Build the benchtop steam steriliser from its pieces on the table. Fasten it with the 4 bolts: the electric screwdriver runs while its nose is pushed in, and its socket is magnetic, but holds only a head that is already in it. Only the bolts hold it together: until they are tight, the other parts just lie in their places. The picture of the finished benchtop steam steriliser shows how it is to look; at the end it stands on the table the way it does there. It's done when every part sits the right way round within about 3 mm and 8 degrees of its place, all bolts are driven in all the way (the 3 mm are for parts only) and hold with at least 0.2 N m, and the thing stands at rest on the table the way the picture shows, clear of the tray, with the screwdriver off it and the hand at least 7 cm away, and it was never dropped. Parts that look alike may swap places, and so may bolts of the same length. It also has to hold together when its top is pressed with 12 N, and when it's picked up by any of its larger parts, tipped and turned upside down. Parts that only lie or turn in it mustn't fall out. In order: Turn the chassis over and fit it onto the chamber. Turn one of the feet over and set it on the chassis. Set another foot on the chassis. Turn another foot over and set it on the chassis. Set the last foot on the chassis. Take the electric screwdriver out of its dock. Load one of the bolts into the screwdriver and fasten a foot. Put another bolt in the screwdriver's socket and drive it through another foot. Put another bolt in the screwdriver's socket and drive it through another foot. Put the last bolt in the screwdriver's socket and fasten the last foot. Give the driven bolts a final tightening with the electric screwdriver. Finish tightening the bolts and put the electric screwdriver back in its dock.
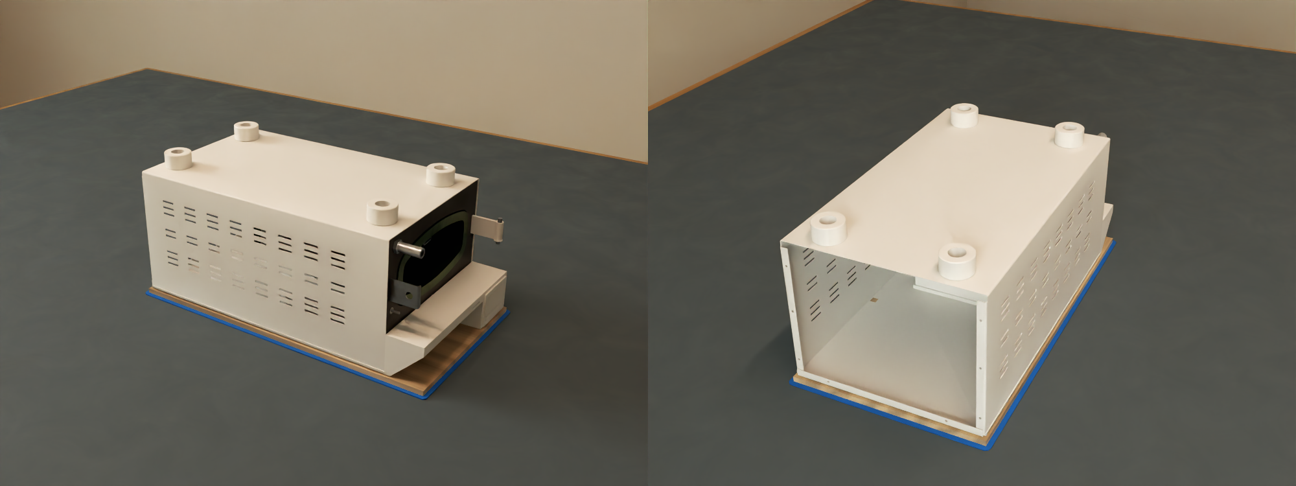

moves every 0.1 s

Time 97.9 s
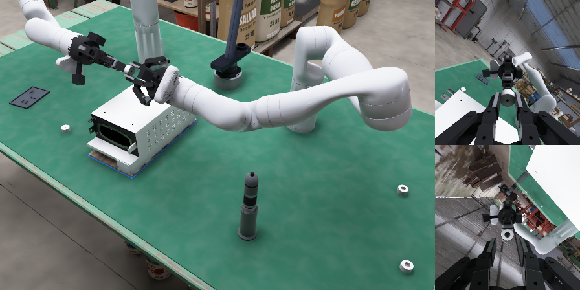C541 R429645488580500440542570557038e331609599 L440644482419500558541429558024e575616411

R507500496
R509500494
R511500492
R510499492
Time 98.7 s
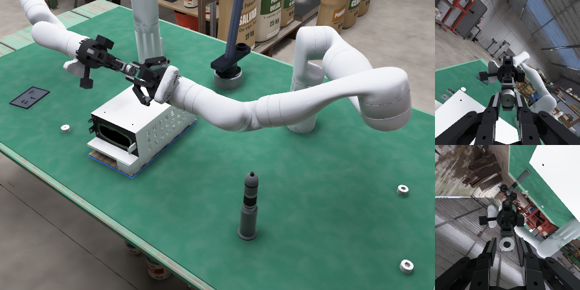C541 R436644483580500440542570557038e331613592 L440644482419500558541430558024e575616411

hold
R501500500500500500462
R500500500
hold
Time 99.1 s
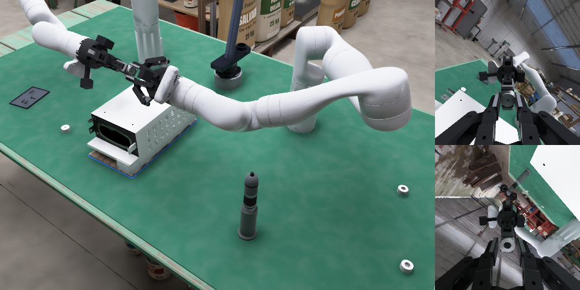C541 R436644483580500440542570557025e331613592 L440644482419500558541429558024e575616411

hold
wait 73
L500500500500500500515
L500500500500500500514
hold
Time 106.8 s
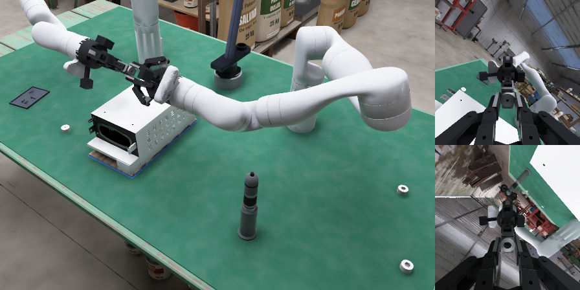C541 R436645483580500440542570557024e331613592 L440644482419500558541430558028e575616411

hold
hold
hold
L502500499
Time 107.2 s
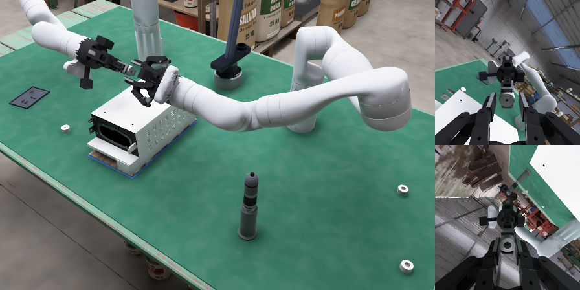C541 R436645483580500440542570557024e331613592 L440644482419500558541430558038e575616411

L505500497
L512500492
R500501500501500501500 L520500487499500498500
R498502500503500504500 L528501481497500496500
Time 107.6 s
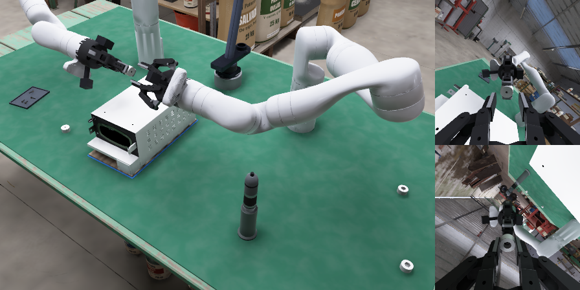C541 R436645483580502440542570558024e331613592 L447644478419502558540429559038e580612413

R495504500505500507500 L535502480495500494500
R492506498508500512500 L541504478494500492500
R490509497512500516500 L546506480493501491500
R490509497515499519500 L548508481493501490500
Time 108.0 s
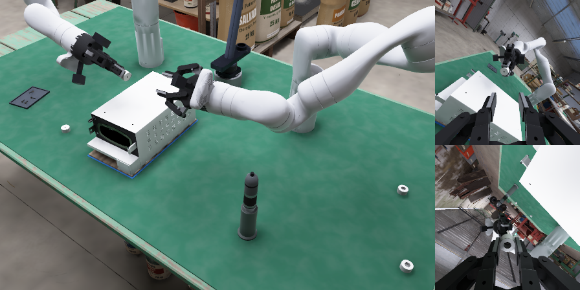C541 R432648482578524442529568567024e340590591 L464646469419517557532431565038e593592424

R488510497515500521500 L549508483493501489500
R486509497515500521500e575422483 L549507485492501489500
R486509497516500521500e582433479 L548507485492501490500
R486508497516500521500e583447477 L547508486493501490500
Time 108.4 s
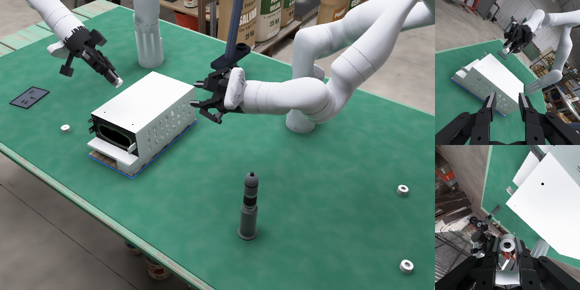C541 R426653481566558451510557581024e369559584 L485650463423534554521434572038e602574440

R487508498515499521500e576461477 L547508487493501490500
R487508498515500521500e567474477 L546509489493501490500
R487510498515500521500e560483477 L546510489493501490500
R488511498515500521500e554491475 L546511490493501490500
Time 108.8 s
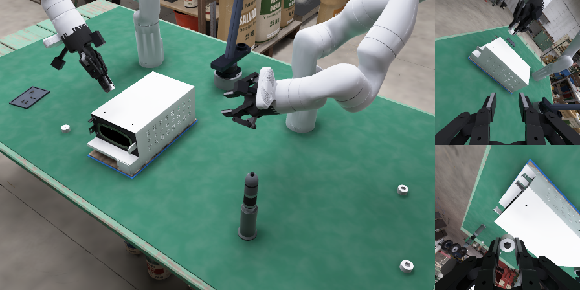C541 R421656481546582466496540592024e396547575 L504653458429550550513440579038e606563454

R489513499515500521500e549497473 L546511491493501490500
R490514499515500521500e545502471 L546512491493501490500
R492515499516499521500 L547512490493501490500
R493516500516499521500 L549513490493501489500
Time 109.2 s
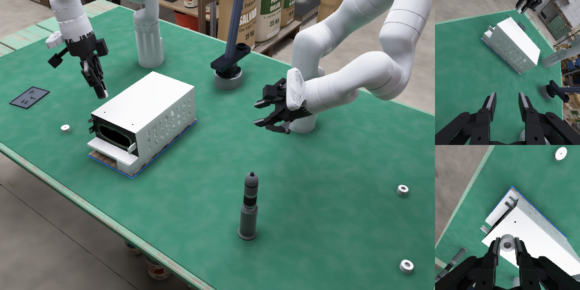C541 R416661480523596483488520597024e414547564 L521658455436562545506446584038e607556466

R495515500514500519500 L551513490492501489500
R496512500511500516500 L553513490492500489500
R499509500508500511500 L553514491492500489500
R501507501 L552515491492501489500
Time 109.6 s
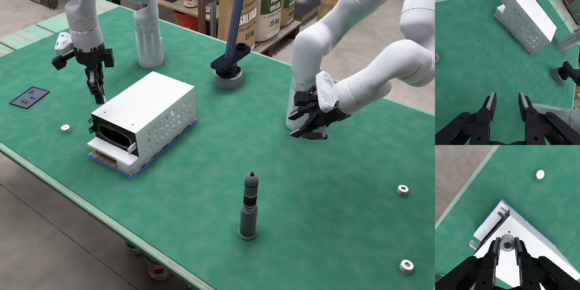C541 R415665481501600499486502599024e424551555 L543663451446576537498455589038e607551476

R500504501502499502500 L552515491492501489500
L553515492492500489500
L552515492492500489500
L551516492493500488500
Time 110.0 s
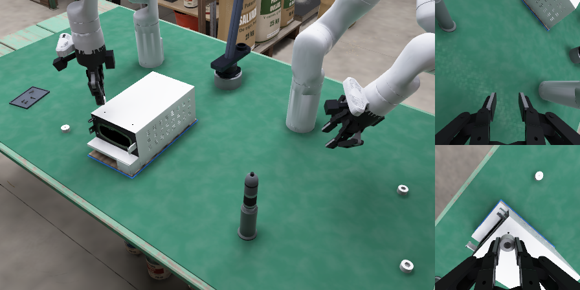C541 R415665481500600500485500599024e425552554 L568671447460588526492468594038e607548483

R500501500 L550516491492501488500
L551516490492501489500
L551517490492500489500
L549519491492500489500
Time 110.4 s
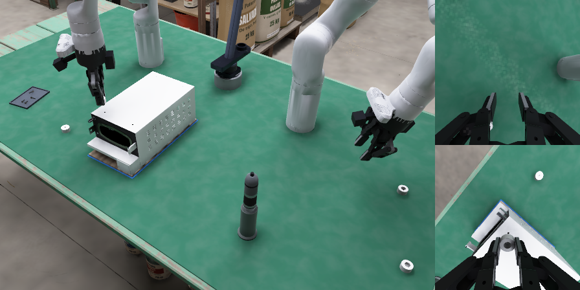C541 R415666481500600500485500599024e425552553 L589678443474595516488480597038e608548486

L548521492492500488500
L548524492492500489500e508504502
L546526492492500489500
L542527493492500489500
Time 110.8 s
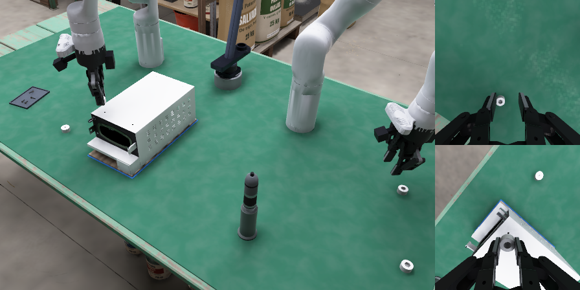C541 R415666481500600500485500599024e425552553 L609688439489599506486493599038e611549487

L533525494493500490500
L524521496494500493500
L514515497496501495500
L507509499
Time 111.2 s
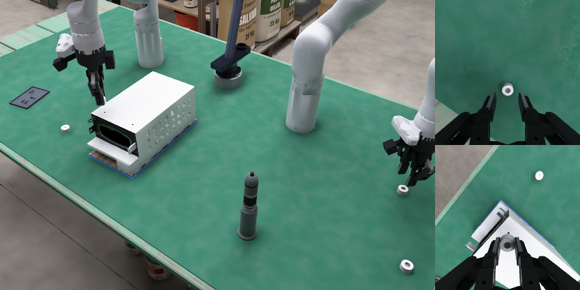C541 R415666481500600500485500599024e425552553 L619696438498600499486500599038e614552484

L502504499499500498500
hold
hold
hold
hold
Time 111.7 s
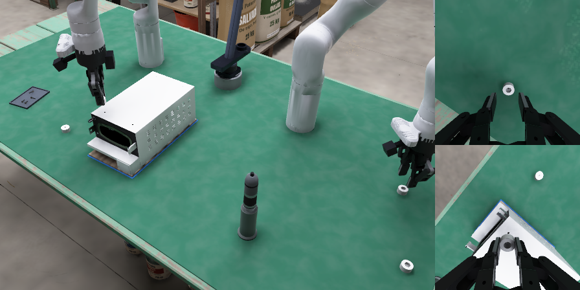C541 R415666481500600500485500599024e425552553 L619697438499600499486501599038e613552483

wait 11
R500502500 L500502500
R500505500 L501505500
R500510500 L502510501
R501513500 L502515502
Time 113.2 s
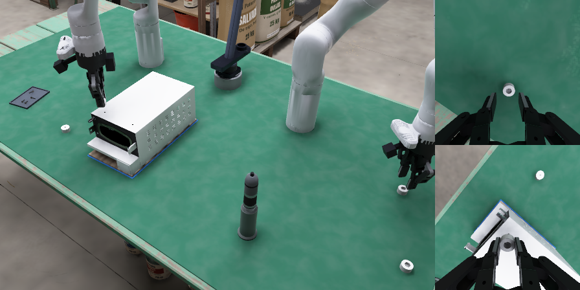C541 R415668481500600500485500599024e425552552 L620699438499600499486501599038e614553482

R501514499 L501517502
R500513499 L501515501
R499511500 L502512500
R499507500 L501509501
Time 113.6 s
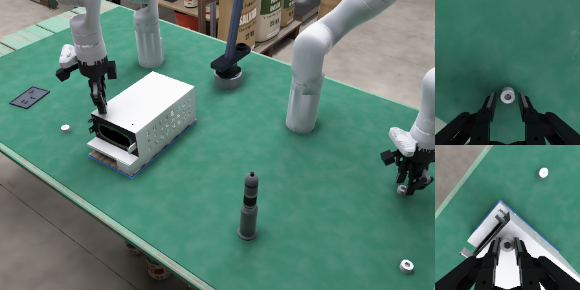C541 R415673480500600500485499599024e425554550 L620705439499600499486501599038e617556478

R500503500 L501505500
L500503501
hold
R500500500
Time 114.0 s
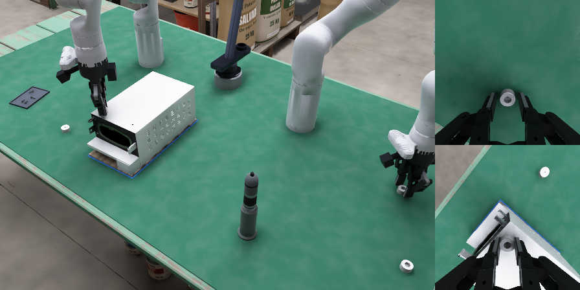C541 R415674480500600500485500599024e425554550 L620707439499600499486501599038e618557476

R500500500500500500515 L500500500500500500462
R500500500500500500514
hold
hold
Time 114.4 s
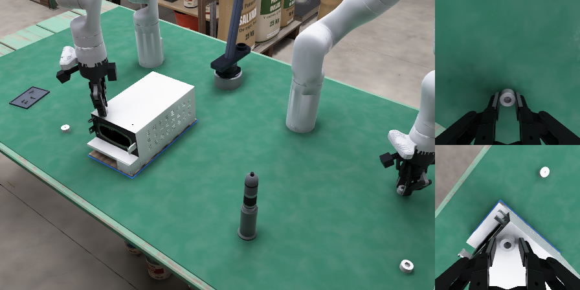C541 R415674480500600500485500599038e425554550 L620707439499600499486501599024e618557476

hold
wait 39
R500499500 L500499500
R500496500 L499496500
R498491501500498500500 L498491500499501500500
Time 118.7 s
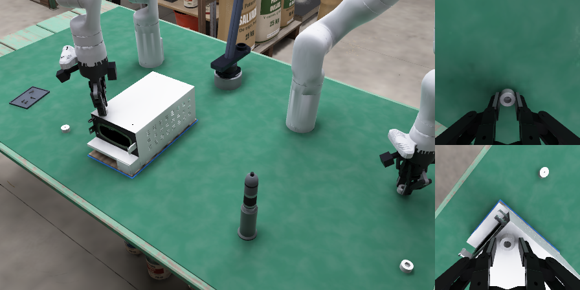C541 R415673480500600500485500599038e425554550 L620706439499600499486501599024e617557477

R494483503500495500500 L494483502500502500500
R489479506500491500500 L488475503500503500500
R480480510500485500500 L480469503500505500500
R471487515500481500500 L473468505500506500500
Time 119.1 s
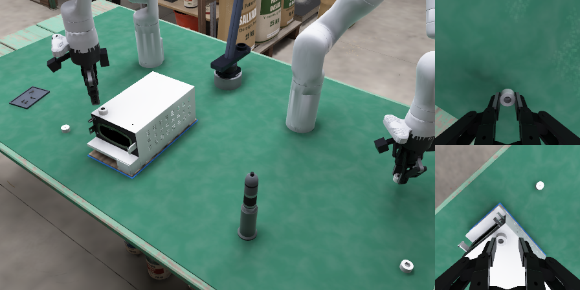C541 R411666483499600500472500596038e422551555 L615697440499600498490502599024e611550484

R463499519500479500500e469495516 L465469507500508500500
R461511521501477500500e457499515 L460473508501508501500
R459522520501476500500e451505511 L456477508501508501500
R461528519500476499500e450509509 L454480507500508501500
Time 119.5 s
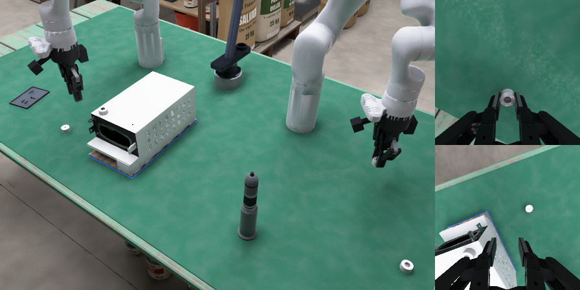C541 R393671491499600501439499579038e406550561 L596684443499600499503501600024e598542492

R464534517500476499500 L453482508500508500500
R466537516499476500500 L453483507500508500500
R472540513499477500500e468516498 L452484506500508501500
R476539511500478500500 L450486506500508501500
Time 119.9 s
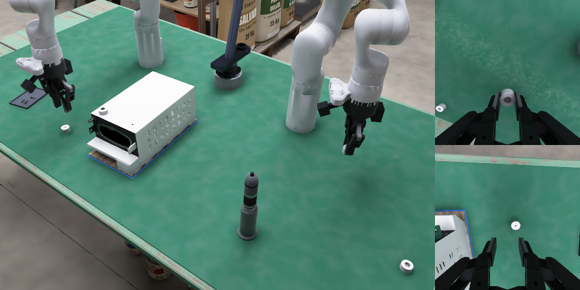C541 R382685497500600500418500557038e390556562 L579677446500600499513501599024e585537498

R485534508500482500500e481515492 L449487506500508501500
R490527505499487500500 L448488507501508501500
R495516503499492501500 L449489508500508501500
R497508502 L450489509500508501500
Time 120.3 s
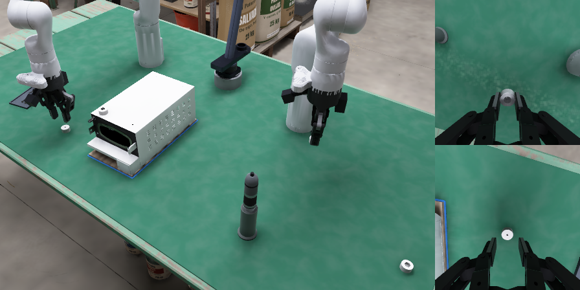C541 R377697500500600500407500538038e383561559 L555671450499600498526502597024e576535502

R500502500500499500500 L450490509500508501500
L450491508501508501500
L449492508501508501500e501502484
L448493509500508501500
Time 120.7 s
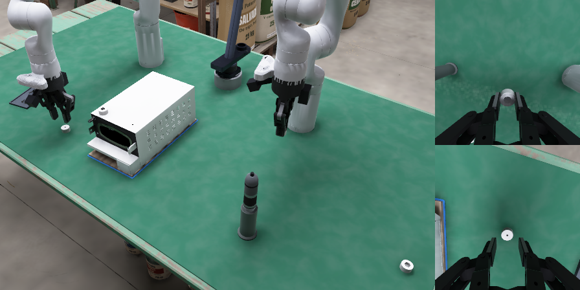C541 R377697500500600500407500537038e383562559 L534668454499600499537501593024e573535500

L449493508500508500500
L450493508500508500500
L450493507500508501500
L449494507500508501500
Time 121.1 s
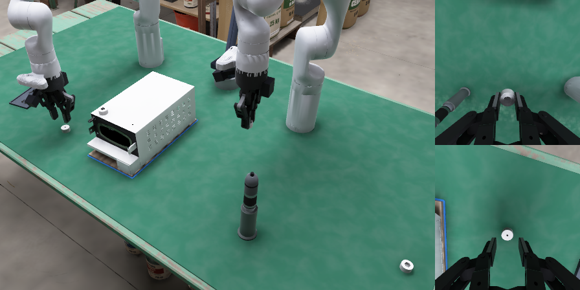C541 R377697500500600500407500537038e383562559 L513665457498600499548501588024e570537489

L449494507500508500500
L449494508500508500500
L449494508500508500500
L448495507500508501500
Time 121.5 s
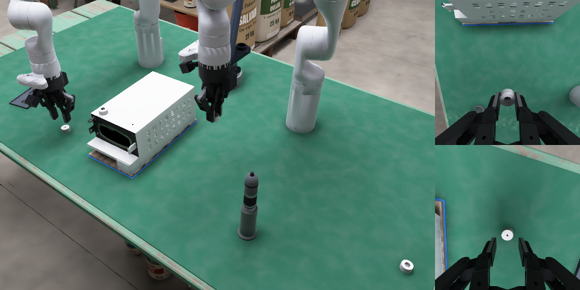C541 R377697500500600500407500537038e383562559 L491662460499600500558501582024e559541475

L448495507500508501500
L448496507500508500500e463516474
L448497508500508500500
L449500509500508500500
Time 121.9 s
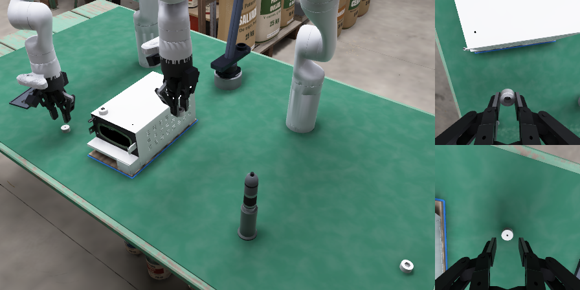C541 R377697500500600500407500537038e383562559 L469660464499600500567501574024e544548464

L450502509499508501500
L450503509499508501500
L451505508499507500500
L455508507500507500500
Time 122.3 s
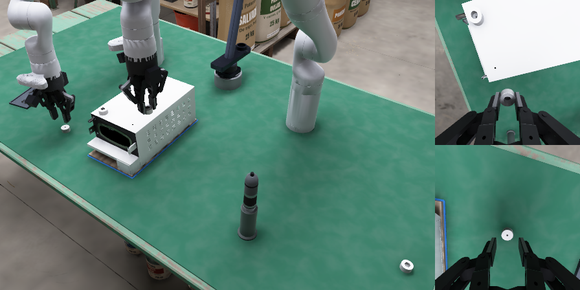C541 R377697500500600500407500537038e383562559 L448662467499600500575501566024e525556460

L464510506500506501500
L474510504499504501500
L485507502499503501500
L493503501
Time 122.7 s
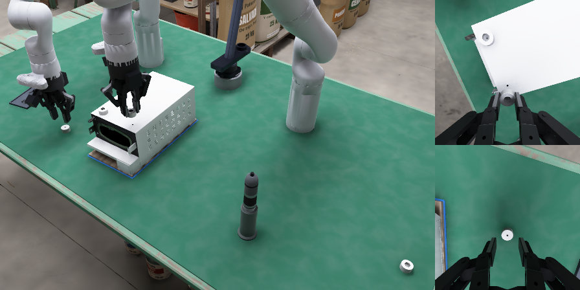C541 R377697500500600500407500537038e383562559 L439666469499600500579501562024e514563460

hold
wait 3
L500500499
hold
hold
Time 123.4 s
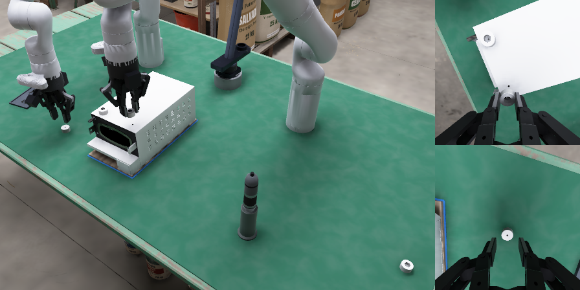C541 R377697500500600500407500537038e383562559 L438666469498600500579502562024e514563460

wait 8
R500502501 L500502500
R500505501 L500505500
R501511502 L499511500
R502515502 L498514499
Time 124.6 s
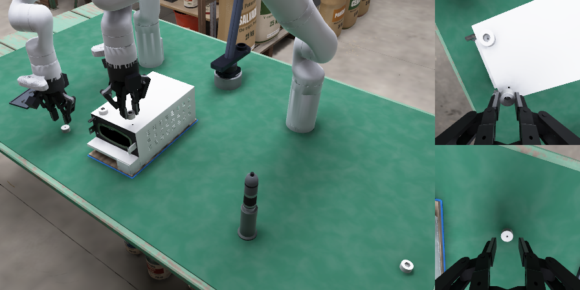C541 R377699500500600500407500537038e383562558 L438668469498600500579502562024e513564459

R502516501 L499514499e495509493
R501514500 L499512499
R501512501 L499509499
R500509501 L500506499
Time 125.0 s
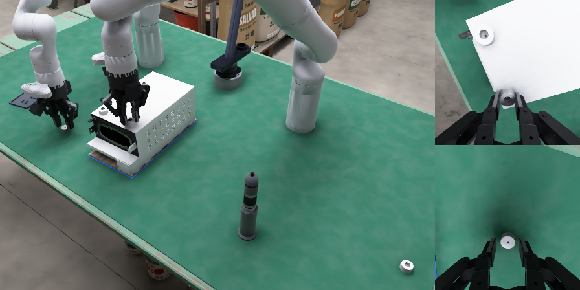C541 R378705500500600500407500537038e382565555 L438673468498600500579502562024e511567457

R500506501 L500503500
hold
R500501500
R499500500500500500462 L500500500500500500514
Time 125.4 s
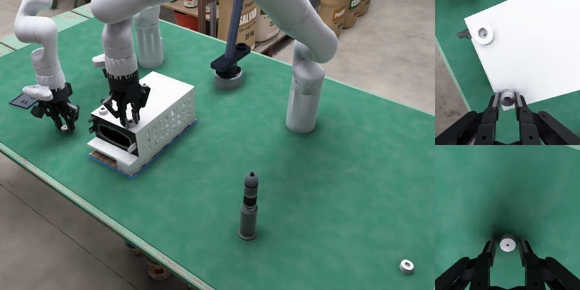C541 R378707501500600500407500537038e381566554 L438674468498600500579502562024e511567457

hold
hold
hold
R500500500
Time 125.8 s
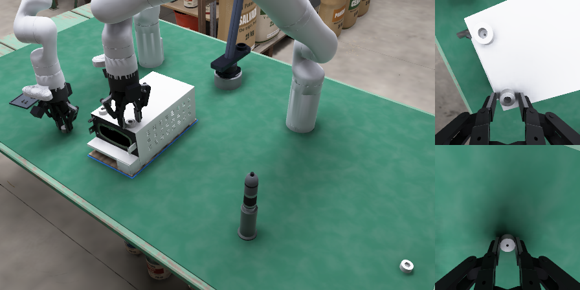C541 R378707501500600500407500537025e381566554 L438674468498600500579502562038e511567457

hold
hold
hold
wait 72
L500500500500500500461
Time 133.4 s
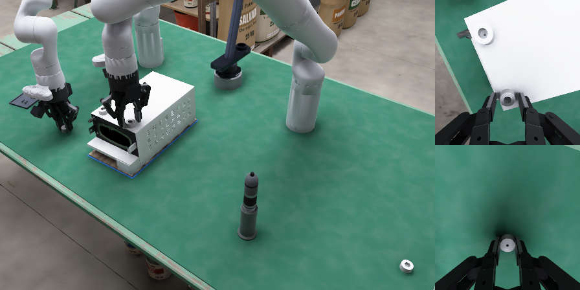C541 R378707501500600500407500537024e381566554 L438674468498600500579502562038e511567457

hold
hold
hold
hold
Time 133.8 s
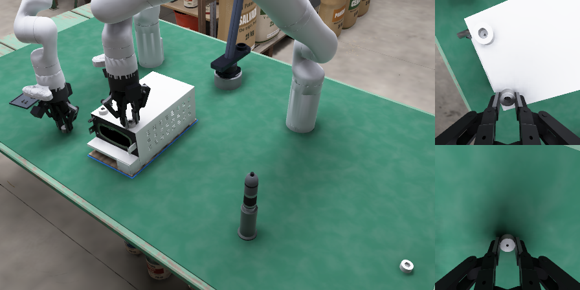C541 R378707501500600500407500537024e381566554 L438674468498600500579502562024e511567457

hold
L500500501
L500499501
L501499502
L502499502
L502500502
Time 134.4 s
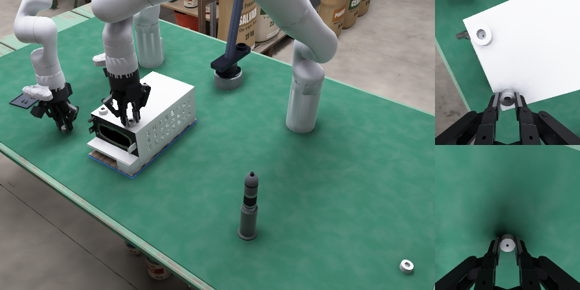C541 R378707501500600500407500537024e381566554 L438674469498600500579502562024e512566457

L502500502
hold
L501501501
L500501500500500500514
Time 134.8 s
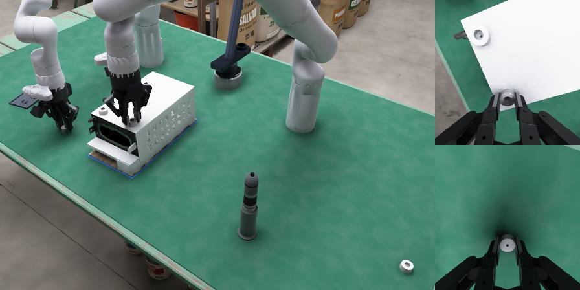C541 R378707501500600500407500537024e381566554 L439674469498600500579502562024e512566457

hold
hold
hold
hold
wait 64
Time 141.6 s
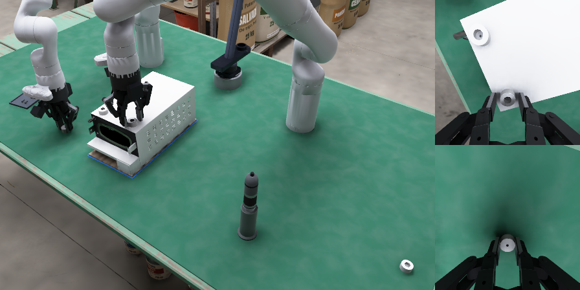C541 R378707501500600500407500537024e381566554 L439674469498600500579502562038e512566457

R500497500 L500498500501500500500
R500493500499500499500 L500494500
R501483499497501496500 L500490500503499503500
R503474499495502492500 L499485501505498507500
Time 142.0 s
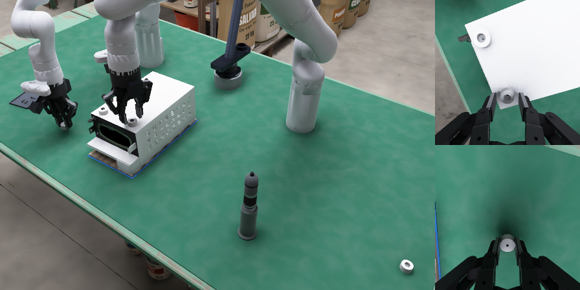C541 R378704501502600498407503538024e380564557 L438672470496600502579502562038e514565457

R507464497491502487500 L501484500509497512500
R512458496488503482500 L502483502513497516500
R518455495486504479500 L504483501516496519500
R524454494485504477500 L505482502518496521500
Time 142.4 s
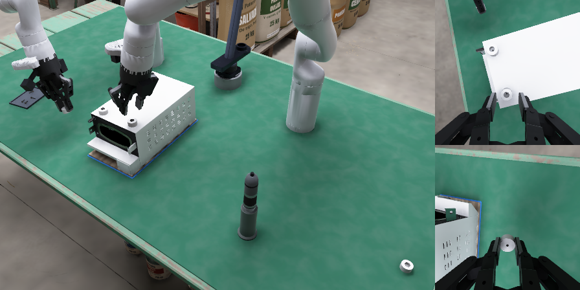C541 R384684499527594480414533539024e371560576 L439664470472594520574508567038e532562449

R530456493485504475500 L507483502519496521500
R533458492485504474500 L509484502519496521500
R537462492485504474500 L510484502520497521500
R539463491485504475500e462530537 L511483501520497521500
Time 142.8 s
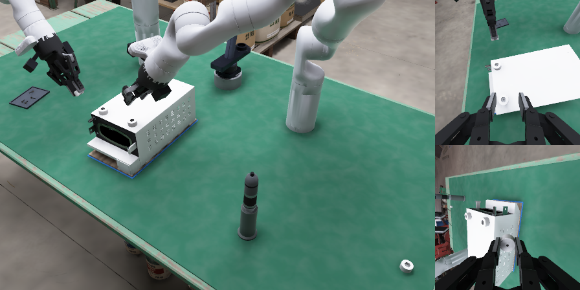C541 R398666495554574459433567533024e359564595 L443657472445573540567510573038e557570434

R542465491486503475500 L511484502520497521500
R544466489486502474500 L511484504520497520500
R546469488486502474500 L510485506521498520500
R546471488486502474500 L508485507521498520500
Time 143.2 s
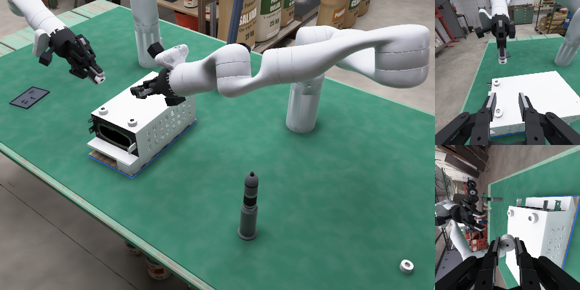C541 R414653491571547447458588521024e343581604 L446651473428546552562508578038e580598418

R545475487487502475500 L505487509521499520500
R542479486487502476500 L502487510520499519500
R537484486489501479500 L499491510517499516500
R529489488492501483500 L496493508513500513500
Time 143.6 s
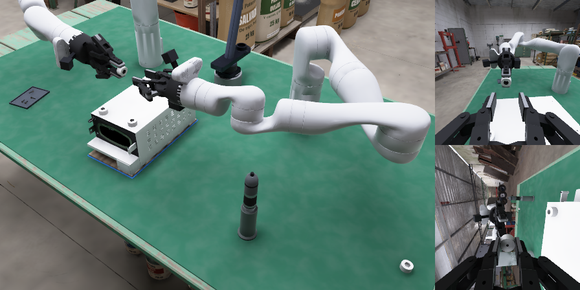C541 R432644485580509440492600504024e329615601 L447645477419508559559502581038e588637411

R519494492495501489500 L496497506509500509500
R511497496497500494500 L497498503
R504498498498500497500 L499499501502500501500
hold
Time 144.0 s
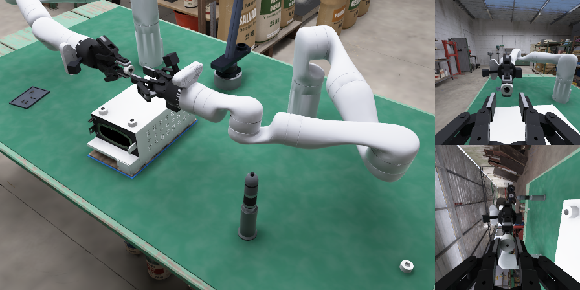C541 R436642484580500440500600500024e327631597 L446644478419499559559500581038e587650411

hold
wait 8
L499500501
L498500502
L495499504
